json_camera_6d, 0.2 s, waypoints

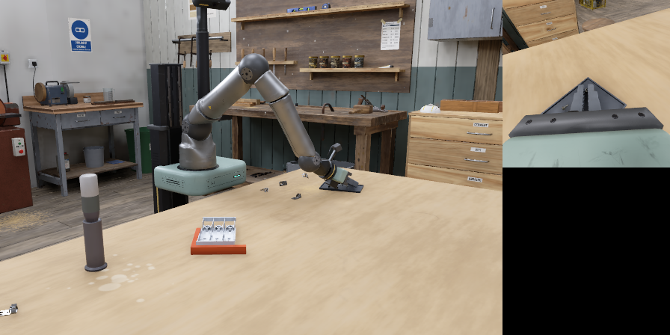R 375 58 1640, 79 36 50, 47 19 -86, 6. Base. Camera 430, 0 -98 -22
{"arm": {"position": [0.375, 0.058, 1.640], "rotation": [0.407, -0.913, 0.017, 0.465, 0.191, -0.864], "gripper": 0.006}, "base": [0.000, 0.000, 0.000]}

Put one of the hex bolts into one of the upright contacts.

{"arm": {"position": [0.375, 0.054, 1.639], "rotation": [0.411, -0.911, 0.018, 0.465, 0.193, -0.864], "gripper": 0.006}, "base": [0.000, 0.000, 0.000]}
